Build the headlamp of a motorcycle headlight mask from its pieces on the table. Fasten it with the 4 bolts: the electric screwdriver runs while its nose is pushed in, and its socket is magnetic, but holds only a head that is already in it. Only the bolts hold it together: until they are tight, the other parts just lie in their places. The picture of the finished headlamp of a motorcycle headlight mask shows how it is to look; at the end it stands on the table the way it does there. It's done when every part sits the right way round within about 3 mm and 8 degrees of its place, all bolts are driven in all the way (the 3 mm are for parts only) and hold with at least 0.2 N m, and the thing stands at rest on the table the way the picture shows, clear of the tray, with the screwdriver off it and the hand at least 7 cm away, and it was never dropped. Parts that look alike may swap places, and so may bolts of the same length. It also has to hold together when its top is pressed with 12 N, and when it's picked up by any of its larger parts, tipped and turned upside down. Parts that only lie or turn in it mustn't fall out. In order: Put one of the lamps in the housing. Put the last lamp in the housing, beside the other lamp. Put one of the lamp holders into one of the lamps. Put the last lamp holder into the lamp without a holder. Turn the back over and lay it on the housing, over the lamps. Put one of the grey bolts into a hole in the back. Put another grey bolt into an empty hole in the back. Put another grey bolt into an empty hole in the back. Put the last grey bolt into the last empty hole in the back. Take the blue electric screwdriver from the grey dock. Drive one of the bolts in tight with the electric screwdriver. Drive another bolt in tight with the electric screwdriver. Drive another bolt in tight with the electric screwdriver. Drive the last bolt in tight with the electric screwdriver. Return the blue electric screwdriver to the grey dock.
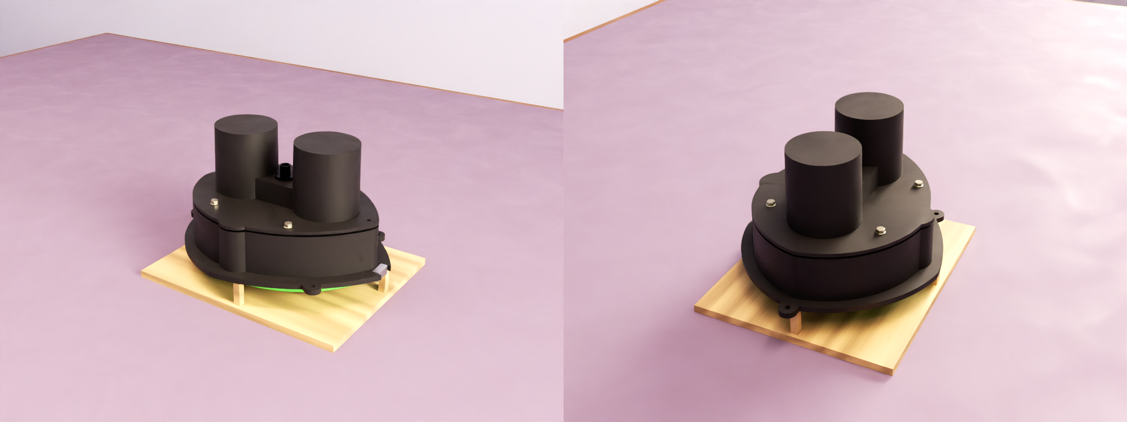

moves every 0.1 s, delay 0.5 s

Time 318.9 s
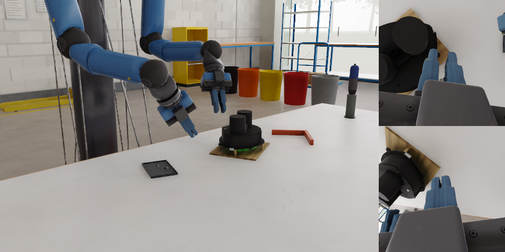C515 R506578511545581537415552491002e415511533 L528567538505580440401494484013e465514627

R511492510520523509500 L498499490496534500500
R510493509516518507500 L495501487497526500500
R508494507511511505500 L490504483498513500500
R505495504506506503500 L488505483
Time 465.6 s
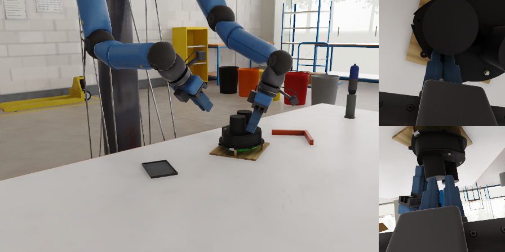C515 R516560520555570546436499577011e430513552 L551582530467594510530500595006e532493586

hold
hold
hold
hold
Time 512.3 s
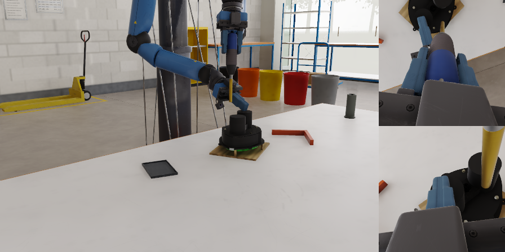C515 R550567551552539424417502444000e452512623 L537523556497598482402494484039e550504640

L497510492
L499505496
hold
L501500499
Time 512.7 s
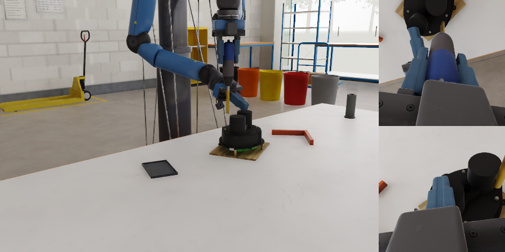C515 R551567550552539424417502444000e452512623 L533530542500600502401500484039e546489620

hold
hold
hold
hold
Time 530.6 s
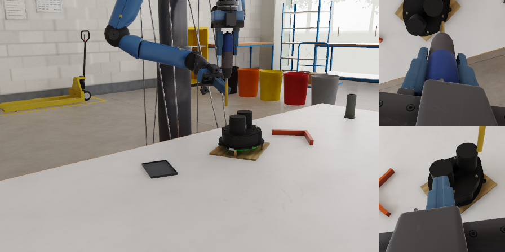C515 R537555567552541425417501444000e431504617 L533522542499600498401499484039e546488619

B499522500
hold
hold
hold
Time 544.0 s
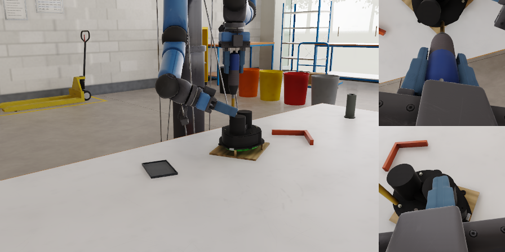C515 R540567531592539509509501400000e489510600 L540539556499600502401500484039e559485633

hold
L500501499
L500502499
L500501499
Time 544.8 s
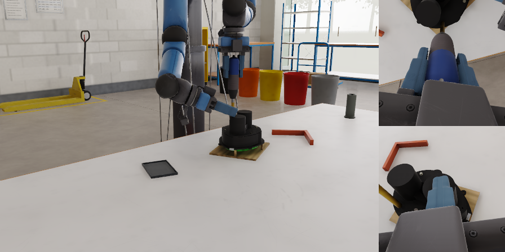C515 R540567531592539509509501400000e489510600 L540542556500600502401500484039e558485633

hold
L500505500
hold
hold
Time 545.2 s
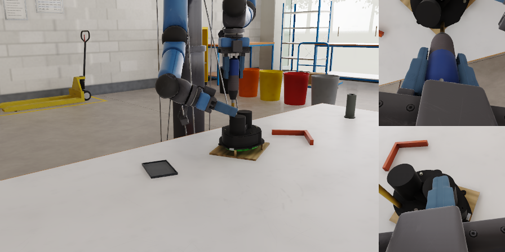C515 R540567531592539509509501400000e489510600 L540542556500600502401500484039e559485633

L501505499
hold
hold
L500506500
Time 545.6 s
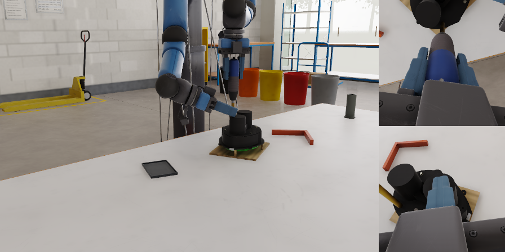C515 R540567532592539509509501400000e489510600 L540543556500600502401500484039e558485633

hold
hold
hold
hold
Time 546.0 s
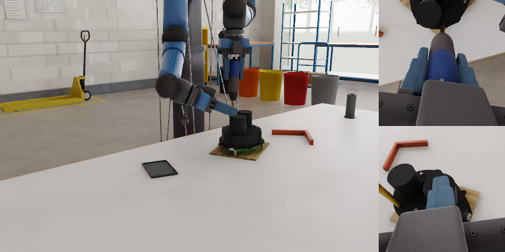C515 R539567532592539509509501400000e489510600 L540543556499600502401500484039e559485632

hold
hold
hold
L500505499
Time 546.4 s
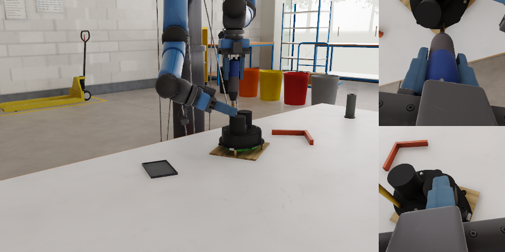C515 R539567532592539509509501400000e489510600 L540543556499600502401500484039e559485633

L500506499
hold
hold
hold
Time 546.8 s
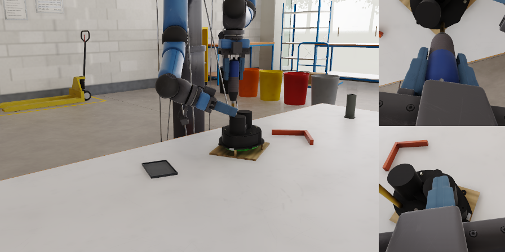C515 R539567532592539509509501400000e489510600 L540543556499600502401500484039e559485633

hold
hold
hold
hold
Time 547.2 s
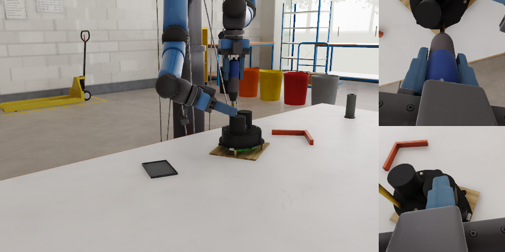C515 R539567532592539509509501400000e489510600 L540544556500600502401500484039e558484632

hold
hold
hold
hold
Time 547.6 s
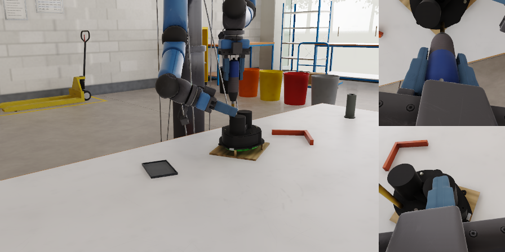C515 R539567532592539509509501400000e489510600 L540544556499600502401500483039e558485632

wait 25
L500502500
L501497500
L501487500
L501475501
L507473511
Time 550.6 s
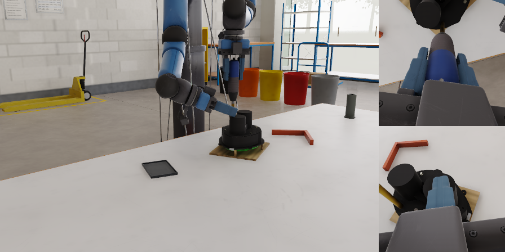C515 R539567532592539509509501400000e489510600 L540544556499600502401500484039e558485632

L516485528
L527495530
L537497519
L542498500
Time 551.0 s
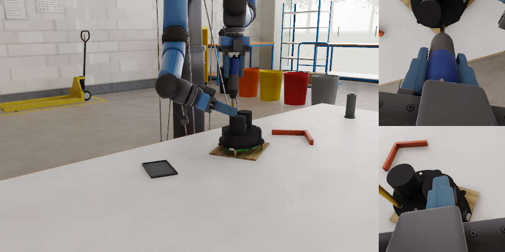C515 R539567531592539509509501400000e489510600 L540540556499600502401499484039e559486633

L541498483
L528499469
L509500461
L495499462
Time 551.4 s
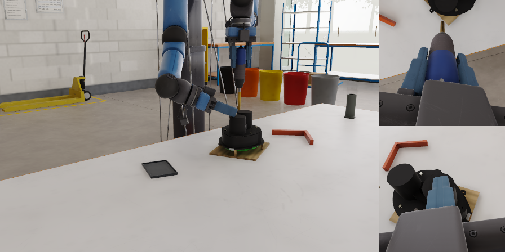C515 R539567531592539509509501400000e489510600 L549534566499600501401499484039e563493641

L488498469
L489499480
L493500489
L497500495
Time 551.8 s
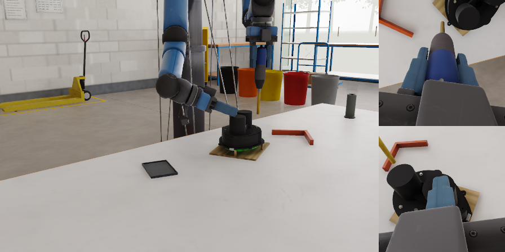C515 R540567531592539509509501400000e489510600 L563534558499600503401499484039e569491637

hold
hold
hold
hold
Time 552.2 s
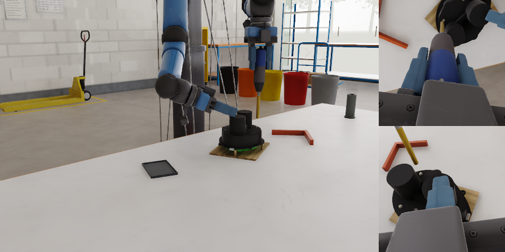C515 R539567531592539509509501400000e489510600 L560534546499600502401500484039e568478625

hold
hold
hold
hold
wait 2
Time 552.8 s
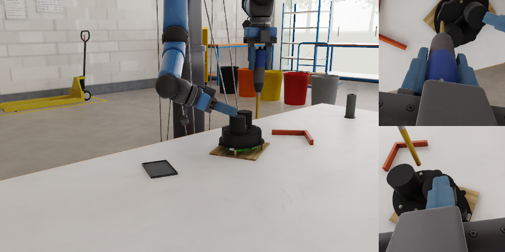C515 R540567531592539509509501400000e489510600 L559534546499600502401499484039e567476624

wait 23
L500503500
L500507502
L499510503
L499511503
L499509502
L500506501
L501504500
L501503500
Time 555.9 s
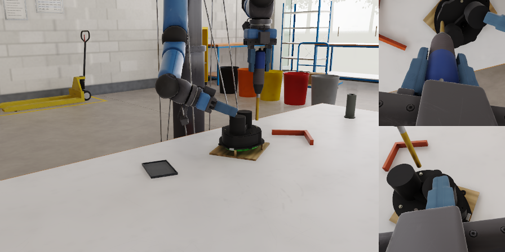C515 R540567531592539509509501400000e489510600 L559536546499600502401500484039e567477625

hold
L500501499
hold
L500502499
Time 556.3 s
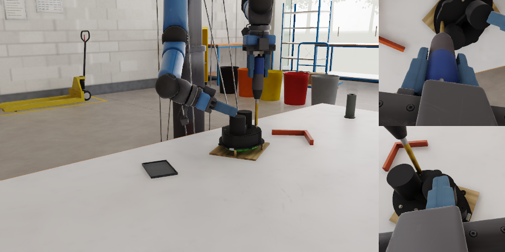C515 R540567531592539509509501400000e489510600 L559541547499600502401499484039e567478626

L500503499
L500504499
L500505499
L500506500
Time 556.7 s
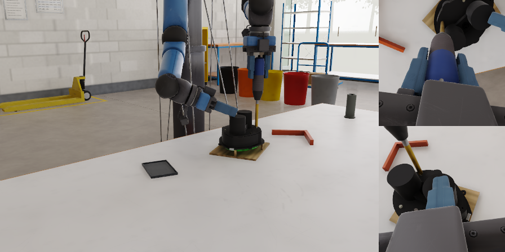C515 R540567531592539509509501400000e489510600 L559541547499600502401500484039e567478625

L500507500
L500506499
L500505499
hold
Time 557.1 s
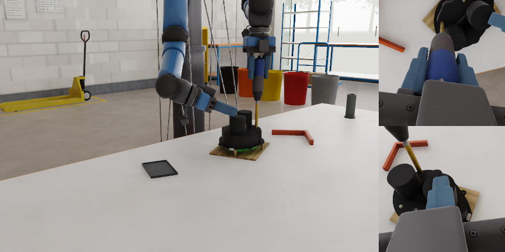C515 R539567531592539509509501400000e489510600 L559542547499600502401500484039e567477625

hold
L500505500
hold
hold
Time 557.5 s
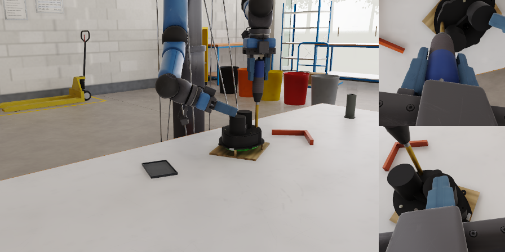C515 R539567532592539509509501400000e489510600 L559543547499600502401500484039e567477625

L500505499
L500505499500500500500
hold
L500505500
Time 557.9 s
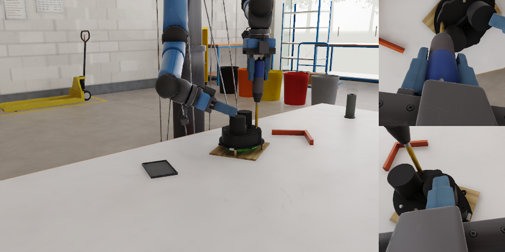C515 R539567532592539509509501400000e489510600 L559543547499600502401500484039e567477625

hold
L501505500
L501505499
hold
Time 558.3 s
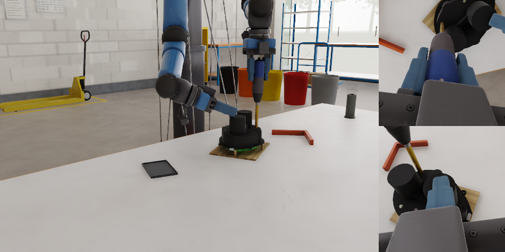C515 R539567532592539509509501400000e489510600 L559543547500600502401500484039e567477625

hold
L501505500
hold
hold
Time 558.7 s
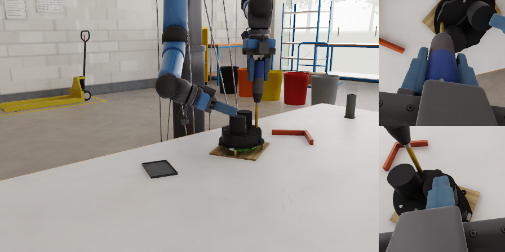C515 R539567532592539509509501400000e489510600 L559543547500600502401500484039e567477625

L500505500
hold
hold
L500505500
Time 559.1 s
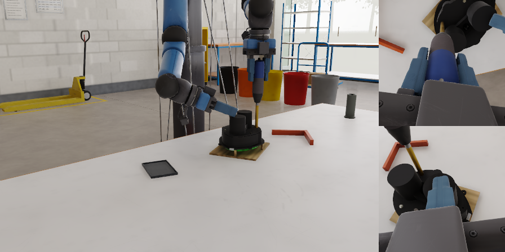C515 R539567532592539509509501400000e489510600 L559543547499600502401500484039e567477625

hold
hold
hold
hold
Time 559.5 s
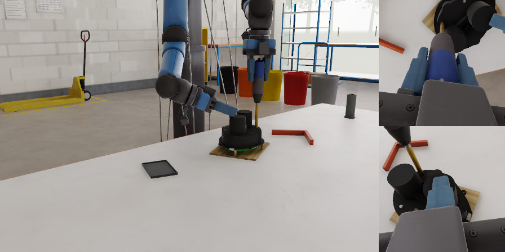C515 R539567532592539509509501400000e489510600 L559544547499600502401500484039e567477625

hold
hold
hold
hold
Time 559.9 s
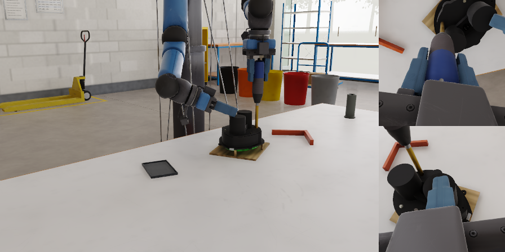C515 R539567532592539509509501400000e489510600 L559544547500600502401500483039e567477625

hold
hold
hold
hold
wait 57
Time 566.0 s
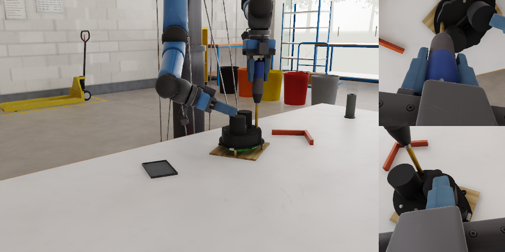C515 R539567532592539509509501400000e489510600 L559544547500600502401500484039e567477625

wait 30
L501503500
L500497500
L501488501
L505477504500499500500
L513472511500496500500
L525482524499490500500
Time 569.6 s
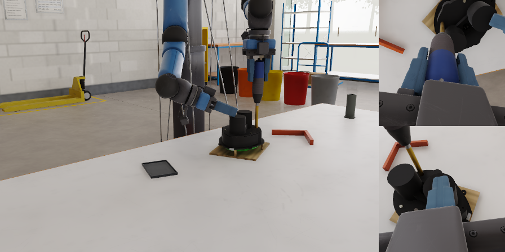C515 R539567532592539509509501400000e489510600 L559544547500600502401500484039e567477625

R500502501 L534493533499485500500
R498498501 L537497535499482501500
R493493499 L537498533498479501500
R485486493 L538498533497476500500
